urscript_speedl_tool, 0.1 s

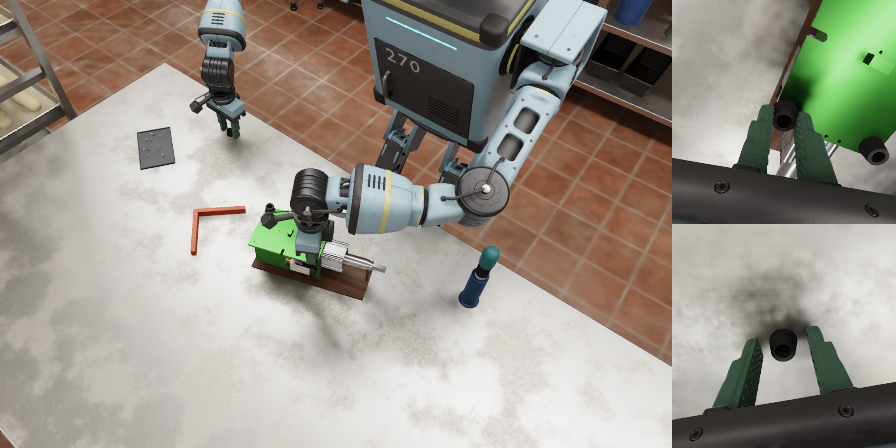R -288 1059 1097, 0 100 0, -79 0 62, 40. L -32 940 596, 0 100 0, 14 0 99, 20. Base. Camera 1074, 2 81 58, 100 -2 0

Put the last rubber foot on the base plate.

speedl(in_tool([0.000, 0.000, 0.000, 0.00, 0.00, 0.00]), a=5) # right
rq_move(255) # right
speedl(in_tool([0.000, 0.000, 0.000, 0.00, 0.00, 0.00]), a=5) # left
rq_move(255) # left
set_base([0.000, 0.000, 0.00])
